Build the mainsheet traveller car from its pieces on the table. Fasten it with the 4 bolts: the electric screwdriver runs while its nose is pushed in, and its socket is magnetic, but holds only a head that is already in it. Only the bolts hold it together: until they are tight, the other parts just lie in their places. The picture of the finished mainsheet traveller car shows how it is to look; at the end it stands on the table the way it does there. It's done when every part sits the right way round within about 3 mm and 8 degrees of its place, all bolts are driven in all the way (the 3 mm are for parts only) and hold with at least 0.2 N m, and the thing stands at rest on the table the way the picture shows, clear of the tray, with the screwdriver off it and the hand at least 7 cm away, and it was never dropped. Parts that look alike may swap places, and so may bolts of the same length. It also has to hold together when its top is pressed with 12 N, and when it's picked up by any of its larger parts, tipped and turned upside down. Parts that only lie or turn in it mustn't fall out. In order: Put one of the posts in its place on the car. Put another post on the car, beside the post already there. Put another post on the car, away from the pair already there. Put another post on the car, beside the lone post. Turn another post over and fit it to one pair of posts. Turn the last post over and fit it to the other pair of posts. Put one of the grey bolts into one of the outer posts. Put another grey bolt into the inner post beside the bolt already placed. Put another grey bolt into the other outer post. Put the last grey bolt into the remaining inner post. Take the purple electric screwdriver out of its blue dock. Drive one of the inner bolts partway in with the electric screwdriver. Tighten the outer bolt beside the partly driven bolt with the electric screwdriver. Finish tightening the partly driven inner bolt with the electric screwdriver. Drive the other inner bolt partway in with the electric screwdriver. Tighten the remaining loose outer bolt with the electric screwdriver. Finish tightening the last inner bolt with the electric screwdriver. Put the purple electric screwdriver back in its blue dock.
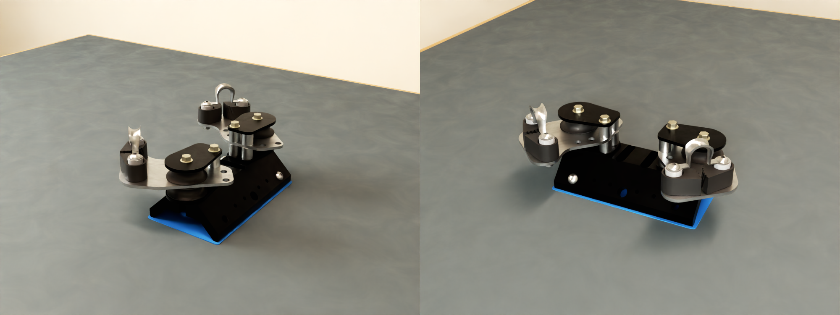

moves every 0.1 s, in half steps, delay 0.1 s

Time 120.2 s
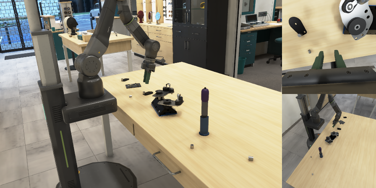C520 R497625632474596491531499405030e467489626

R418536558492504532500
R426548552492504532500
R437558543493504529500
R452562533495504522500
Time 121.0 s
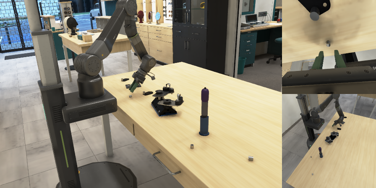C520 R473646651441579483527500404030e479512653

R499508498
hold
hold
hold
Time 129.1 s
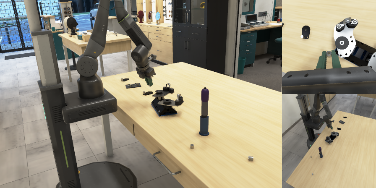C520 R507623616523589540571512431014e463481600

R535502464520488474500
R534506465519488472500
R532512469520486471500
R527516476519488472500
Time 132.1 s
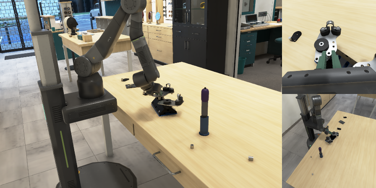C520 R519634604543562565583500445014e492503567

hold
R498502501
hold
R498500501
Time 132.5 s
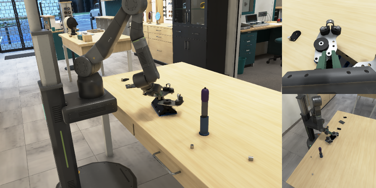C520 R519635604543562566583500445014e492504567

hold
hold
hold
R498500501500500500514
R498500501500500500508
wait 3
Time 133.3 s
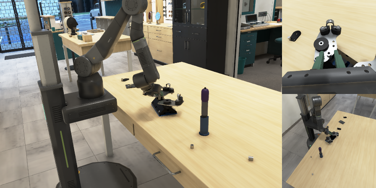C520 R519635604543562566583500445028e492504567

hold
hold
R498498501500500500504
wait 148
R498494501
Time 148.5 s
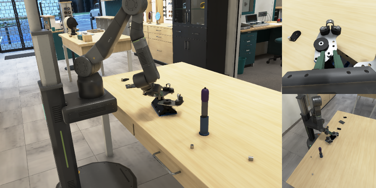C520 R519635604543562566583500445022e492504567

R498484501
R500470497
R501460489496500501500
R507460467493500503500
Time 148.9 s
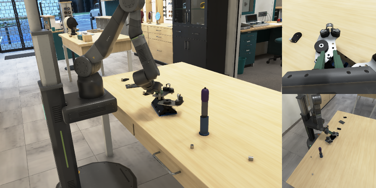C520 R520631604543562565583500445022e489501568

R511466440491500505500
R516474418491500508500
R519482408489500509508
R522488403488500507500
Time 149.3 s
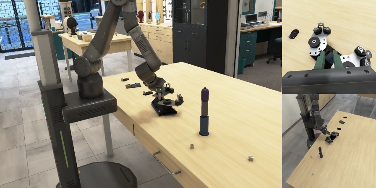C520 R523624589540568561583500445022e479493568

R522494403488500507500
R523496404489500506500
R525496406489500506500
R523500404491500508500
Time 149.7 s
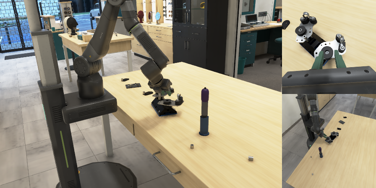C520 R529622565536576554584500445030e476493561

R521504404489500506500
R521508404489500506500
R521508404489500506500
R521508404489500506500
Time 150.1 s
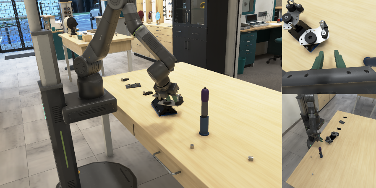C520 R533623546532581550584500445030e478497555

R520510407489500506500
R520514407489502506500
R522518406488502507500
R522522406488500507500
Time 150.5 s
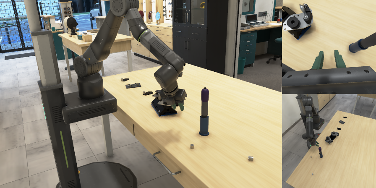C520 R539627522528586542583500445030e482506545

R522526406489500506500
R523528407489500506500
R523532410489500506500
R520540420489500506500
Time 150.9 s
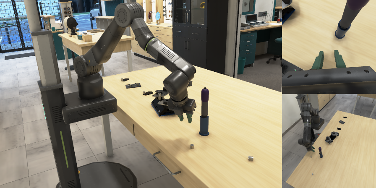C520 R544632503523590536584500445030e486515538

R515548429489500506500
R510550448489502506500
R506548469493502503500
R503538488496500501500
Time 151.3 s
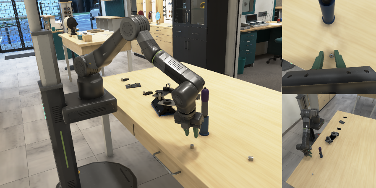C520 R547644489519594530583501445030e492530530

R499526496
R498514501
R498504501
hold
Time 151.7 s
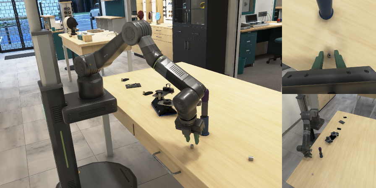C520 R547648488519594529583500445030e493533529

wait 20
R498502501
R497510500
R497514500
R498514501
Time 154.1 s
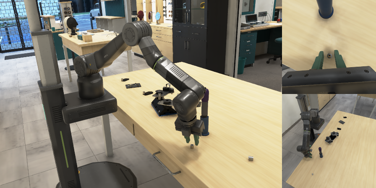C520 R547650488519594529584500445030e494534528

R498510501
hold
hold
R498498501500500500470
R498498501
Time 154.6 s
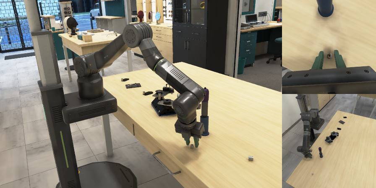C520 R547652488519594529584500445030e494535528

hold
hold
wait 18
R498496501
R498486501
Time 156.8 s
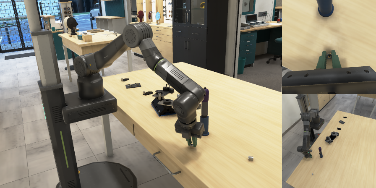C520 R547652488519594529584500445014e494535528

R497474503
R492456509
R485444520498500501500
R473438540
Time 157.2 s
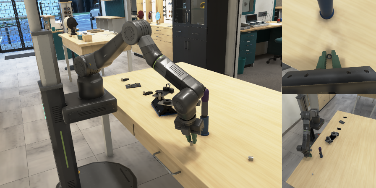C520 R546645489519594529583500445014e491528531

R461438560497500503500
R455444575
R454452580497500503500
R455462582
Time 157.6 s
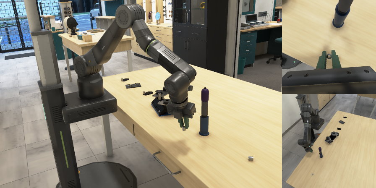C520 R538632502518595526583500445014e484510542

R457466583498498504500
R458468588498498504500
R461468592497500503500
R465472597497500503500
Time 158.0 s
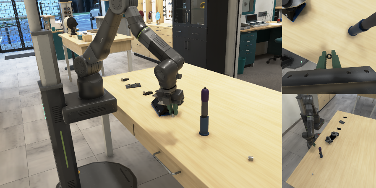C520 R529626519516596525584500445014e479500551

R469478599497500503500
R473480601497500503500
R480480603497500503500
R489484604495500504500
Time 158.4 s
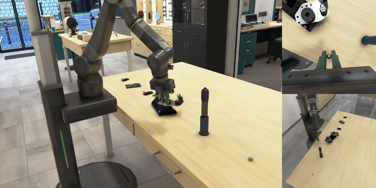C520 R523621540514597522583500445014e473490566

R497490602495500504500
R509498601497500503500
R521506596497500503500
R529518582495500504500
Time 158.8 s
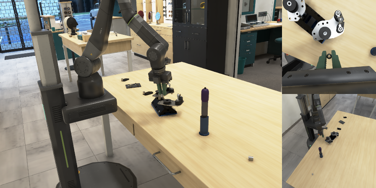C520 R523619565512598517583500445014e470485583

R530528560
R523532535498500501500
R511532514
R504528502
